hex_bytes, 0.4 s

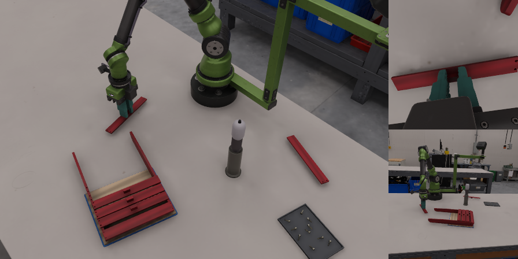R -229 882 913, 0 100 0, -53 0 -85, 17. Camera 910, 0 73 68, 100 0 0

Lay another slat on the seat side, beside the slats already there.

92C99E52A7EC8018D5FFF
